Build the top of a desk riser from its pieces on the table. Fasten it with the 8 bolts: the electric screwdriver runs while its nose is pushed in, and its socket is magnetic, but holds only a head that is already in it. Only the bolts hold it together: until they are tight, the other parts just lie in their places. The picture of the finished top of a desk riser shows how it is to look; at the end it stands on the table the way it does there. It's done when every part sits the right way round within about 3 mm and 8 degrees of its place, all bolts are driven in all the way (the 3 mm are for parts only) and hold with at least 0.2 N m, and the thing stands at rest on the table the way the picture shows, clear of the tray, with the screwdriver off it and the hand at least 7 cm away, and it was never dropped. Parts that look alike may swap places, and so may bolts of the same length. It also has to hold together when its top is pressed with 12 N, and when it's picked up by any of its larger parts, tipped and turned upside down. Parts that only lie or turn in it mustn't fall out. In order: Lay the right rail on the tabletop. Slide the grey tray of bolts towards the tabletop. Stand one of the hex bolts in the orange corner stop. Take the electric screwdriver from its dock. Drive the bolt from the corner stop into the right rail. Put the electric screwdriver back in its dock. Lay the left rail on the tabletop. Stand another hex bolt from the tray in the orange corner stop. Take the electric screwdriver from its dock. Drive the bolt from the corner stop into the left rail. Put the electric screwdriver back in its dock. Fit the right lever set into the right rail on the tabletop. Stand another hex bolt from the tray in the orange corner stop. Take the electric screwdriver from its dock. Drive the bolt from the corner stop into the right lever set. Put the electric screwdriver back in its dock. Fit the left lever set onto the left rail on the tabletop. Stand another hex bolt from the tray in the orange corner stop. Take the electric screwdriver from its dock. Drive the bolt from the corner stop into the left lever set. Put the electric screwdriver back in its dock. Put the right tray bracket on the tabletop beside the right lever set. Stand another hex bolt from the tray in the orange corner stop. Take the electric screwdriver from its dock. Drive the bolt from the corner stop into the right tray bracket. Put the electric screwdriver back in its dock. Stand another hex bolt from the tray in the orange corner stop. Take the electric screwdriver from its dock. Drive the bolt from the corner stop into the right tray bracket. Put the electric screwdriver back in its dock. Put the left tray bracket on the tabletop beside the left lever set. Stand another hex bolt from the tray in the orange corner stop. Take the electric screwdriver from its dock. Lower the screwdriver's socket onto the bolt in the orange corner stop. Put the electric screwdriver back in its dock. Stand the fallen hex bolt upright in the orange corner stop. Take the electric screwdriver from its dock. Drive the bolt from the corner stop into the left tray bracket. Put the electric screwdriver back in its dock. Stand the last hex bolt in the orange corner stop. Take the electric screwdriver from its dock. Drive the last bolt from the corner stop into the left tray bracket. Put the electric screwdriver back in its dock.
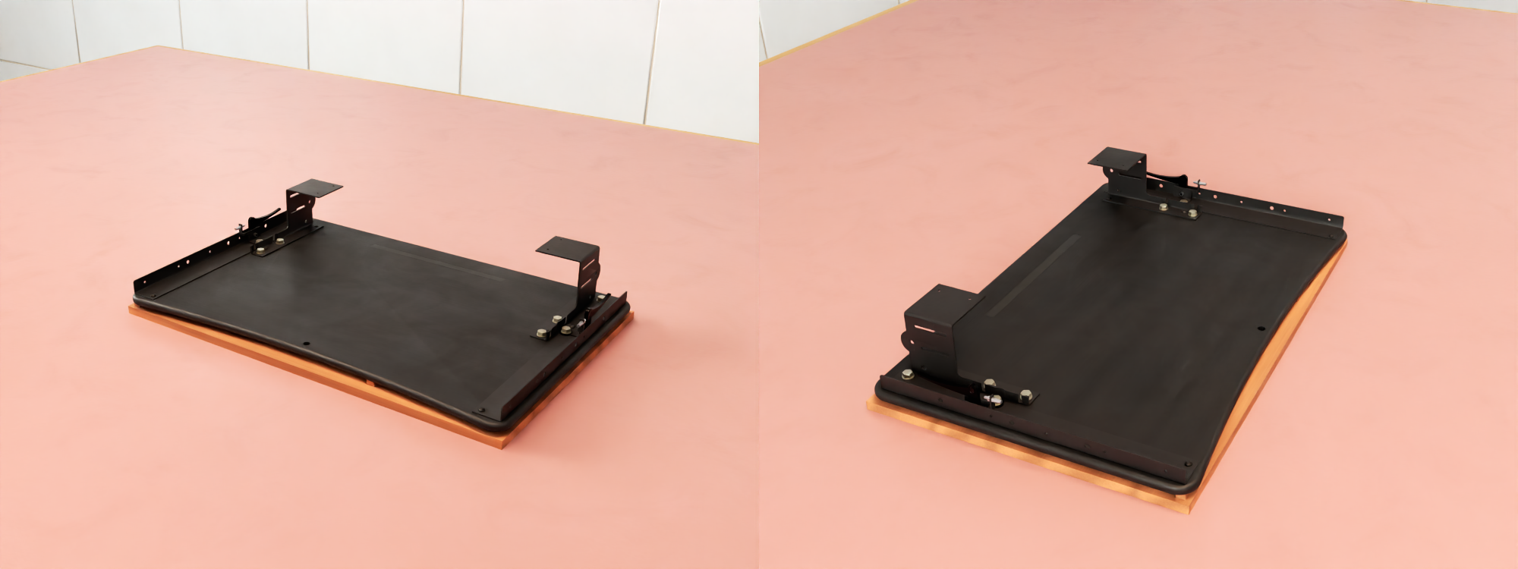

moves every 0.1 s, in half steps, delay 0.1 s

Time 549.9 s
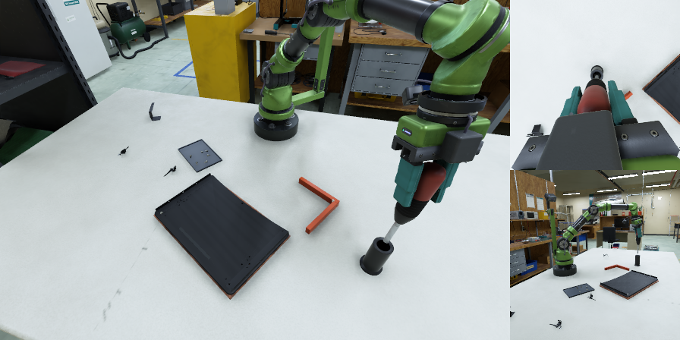C543 R560576312502597476401499487041e536526400

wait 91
R496492514500494500500
R491486534500486500500
R485488559500476500500
R481500582502468501500
